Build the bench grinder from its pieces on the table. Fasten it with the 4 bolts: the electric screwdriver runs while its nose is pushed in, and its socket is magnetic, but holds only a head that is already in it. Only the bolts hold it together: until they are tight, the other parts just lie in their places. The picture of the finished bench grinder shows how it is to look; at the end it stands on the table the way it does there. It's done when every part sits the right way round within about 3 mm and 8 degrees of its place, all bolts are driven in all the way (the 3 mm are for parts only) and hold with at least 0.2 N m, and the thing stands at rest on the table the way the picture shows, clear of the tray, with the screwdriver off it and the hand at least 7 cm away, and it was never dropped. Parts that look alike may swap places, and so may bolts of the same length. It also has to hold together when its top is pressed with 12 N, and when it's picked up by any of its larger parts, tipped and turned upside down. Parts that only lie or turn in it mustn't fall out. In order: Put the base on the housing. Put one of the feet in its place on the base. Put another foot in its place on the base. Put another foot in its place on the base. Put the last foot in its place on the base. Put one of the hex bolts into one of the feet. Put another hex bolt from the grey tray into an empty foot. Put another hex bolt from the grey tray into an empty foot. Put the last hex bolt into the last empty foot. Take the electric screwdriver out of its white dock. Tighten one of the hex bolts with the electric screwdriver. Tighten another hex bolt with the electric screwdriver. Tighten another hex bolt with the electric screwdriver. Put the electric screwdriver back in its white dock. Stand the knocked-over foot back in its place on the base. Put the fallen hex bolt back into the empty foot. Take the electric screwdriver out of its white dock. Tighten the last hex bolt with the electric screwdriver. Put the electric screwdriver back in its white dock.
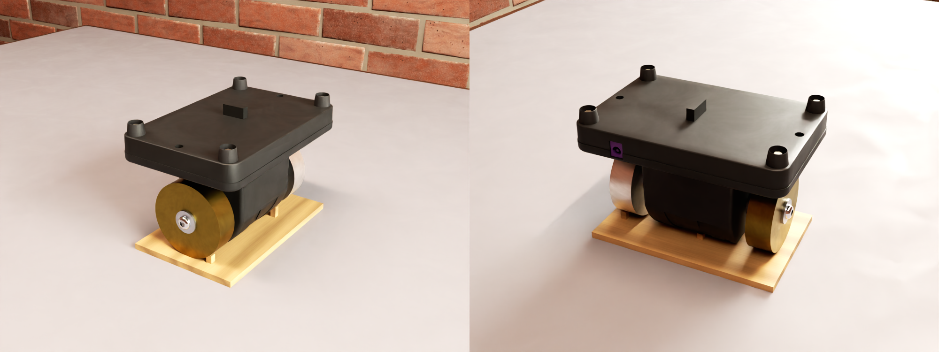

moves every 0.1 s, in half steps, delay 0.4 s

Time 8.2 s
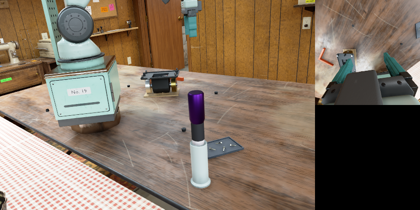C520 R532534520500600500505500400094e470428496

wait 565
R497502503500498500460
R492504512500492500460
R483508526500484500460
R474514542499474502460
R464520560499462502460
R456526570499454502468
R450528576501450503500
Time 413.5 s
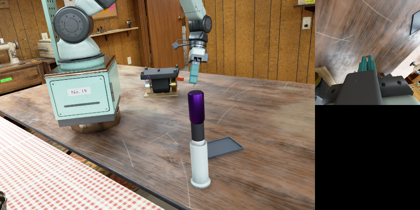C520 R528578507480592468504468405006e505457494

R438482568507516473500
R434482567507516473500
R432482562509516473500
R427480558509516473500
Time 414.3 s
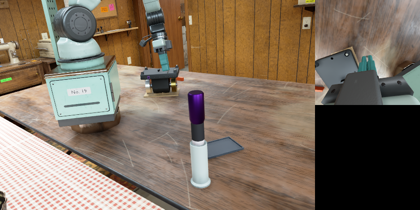C520 R502570539513596476471481406006e477441520

R433494533509512478500
R452508526506508483500
R477518514502506492500
R492520506
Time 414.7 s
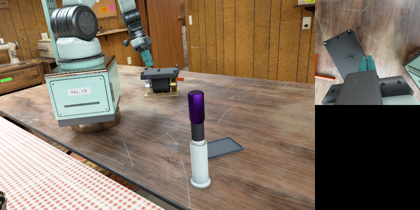C520 R485566550530593481458496409006e455436531

R499514502
R500506500
hold
hold
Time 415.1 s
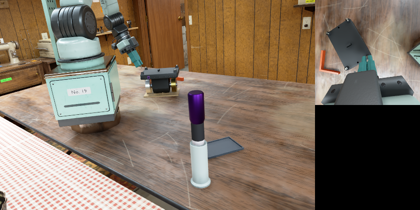C520 R474566556541590483452505413006e443438537

hold
hold
hold
hold
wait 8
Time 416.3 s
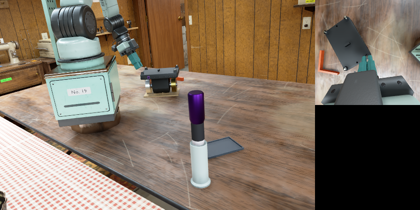C520 R474568556540590483451505413006e442439539

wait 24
R502502501
R502504501
R502506501
R501508503
R501510503
R501512503
R500510500
R500508500e489506509
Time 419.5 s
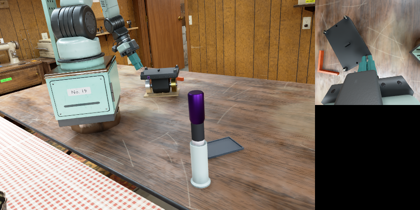C520 R474569556540590483452505413006e443439540

R500506500
R500506500e485504508
hold
R501502498e486502504
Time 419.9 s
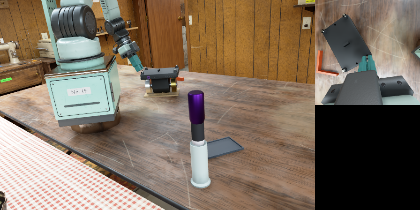C520 R474572556540590483451505413006e442441542

R501502498
Re488504505
hold
hold
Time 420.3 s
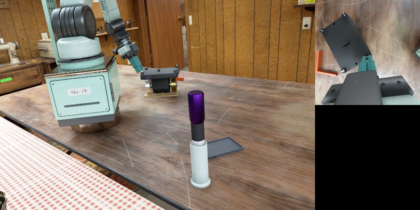C520 R474573556540590483451505413006e440442543

R500502500
R501502503
hold
R499500502
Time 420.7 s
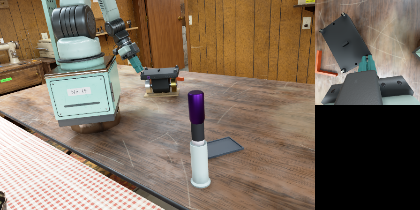C520 R474573556540590483452505413006e437443544

R497500501
R498500499
hold
Re489500501
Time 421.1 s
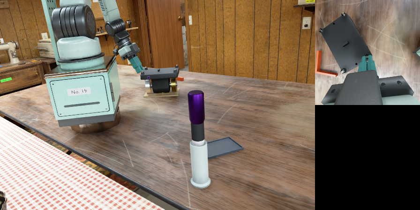C520 R474573556540590483451505413006e438443544

hold
hold
R502500501e491502503
hold
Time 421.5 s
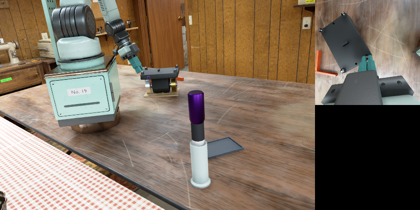C520 R474573556540590483451505413006e437443544

R502500501
hold
hold
hold
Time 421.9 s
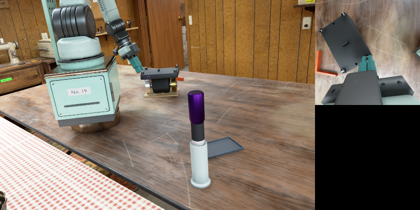C520 R474573557540590483452505413006e435443545

hold
hold
hold
hold
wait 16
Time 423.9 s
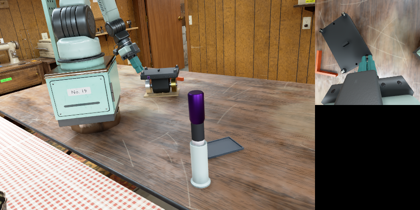C520 R475573557540590483451505413006e435443545

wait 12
R498500499
hold
R498500499
R498502499
R498502499
R499502497
R498502499
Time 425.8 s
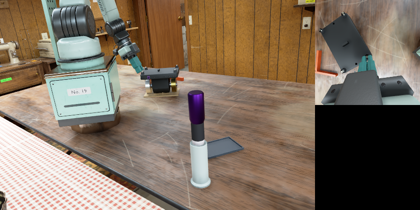C520 R474573556540590483451505413006e435443545

R500502500
R500502500
R500502500
R500502500
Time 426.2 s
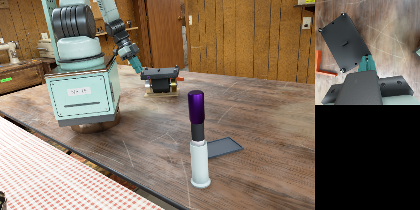C520 R474574556540590483451505413006e434443545

hold
hold
hold
hold
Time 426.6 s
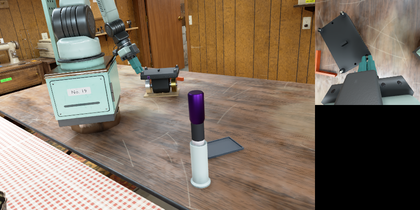C520 R474574556540590483451505413006e434444546

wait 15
R500502500500500500520
hold
hold
hold
R500500500
hold
hold
